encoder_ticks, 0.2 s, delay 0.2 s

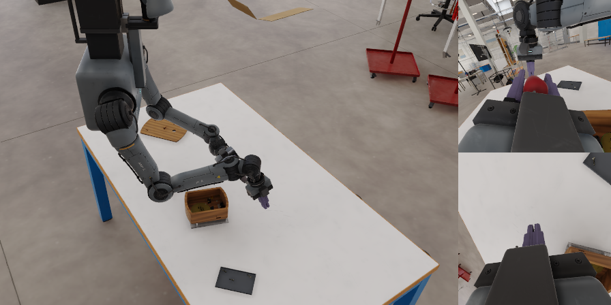R joints 18 4 -10 89 21 -88 51, 588 -256 970, 31 -9 -95, -85 -47 -24, 2. L joints 11 9 -29 73 -44 27 -26, 478 -83 1017, 33 -93 18, -80 -38 -47, 39. Torso joints 568. Base. Camera 326 -1477 2277, 7 76 -64, 100 -7 3
2250,2098,1938,3058,2282,1045,2630,2,2175,2153,1724,2883,1548,2361,1750,39,568,0,0,2048

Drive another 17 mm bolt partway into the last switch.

2249,2099,1938,3059,2283,1045,2631,0,2177,2150,1722,2879,1549,2363,1749,0,569,0,0,2048
